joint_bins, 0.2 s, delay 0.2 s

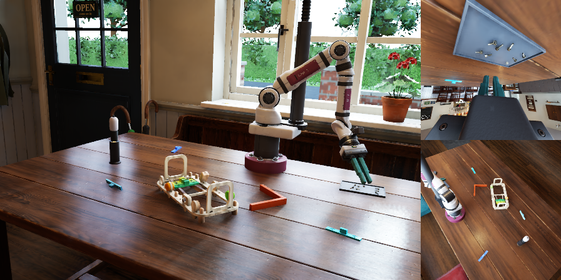R joints -104 46 132 -132 62 -11, 84 391 52, 62 51 -60, -57 81 10, 9. Camera 1375 488 471, -85 -46 -24, -49 87 3

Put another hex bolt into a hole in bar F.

118 131 130 118 129 121 30
